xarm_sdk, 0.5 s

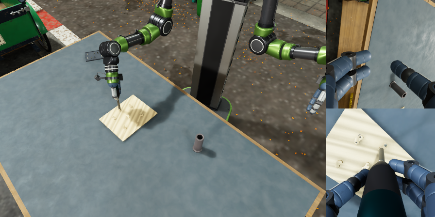R 600 -305 136, 1 0 -100, -87 -50 -1, 21, tips 0 -20 145, 12 19 146, -12 17 146. L 400 541 257, 54 -8 -84, 82 -15 55, 26, tips 0 22 146, 12 -21 147, -12 -21 147. Base. Camera 1194 251 992, -56 -28 -78, -44 90 0
right.set_servo_cartesian([599.6, -305.0, 135.9, -179.3, -0.1, -60.1])
right.set_gripper_position(143)
right.move_thumb(0.0, -20.4, 144.8)
right.move_index(11.5, 18.7, 146.0)
right.move_middle(-11.5, 17.1, 146.1)
left.set_servo_cartesian([400.5, 541.3, 257.4, 146.8, -1.0, 80.0])
left.set_gripper_position(174)
left.move_thumb(0.0, 22.1, 145.7)
left.move_index(11.5, -20.9, 146.8)
left.move_middle(-11.5, -20.7, 146.7)
base.move(0.0, 0.0, 0.0)

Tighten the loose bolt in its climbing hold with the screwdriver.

right.set_servo_cartesian([600.4, -304.3, 125.0, -179.4, 0.0, -60.1])
right.set_gripper_position(42)
right.move_thumb(0.0, 0.5, 136.7)
right.move_index(11.5, 0.9, 139.0)
right.move_middle(-11.5, -1.3, 138.5)
left.set_servo_cartesian([400.1, 541.8, 257.2, 146.8, -1.0, 80.0])
left.set_gripper_position(175)
left.move_thumb(0.0, 22.2, 145.6)
left.move_index(11.5, -20.2, 146.8)
left.move_middle(-11.5, -20.7, 146.6)
base.move(0.0, -0.1, 0.0)
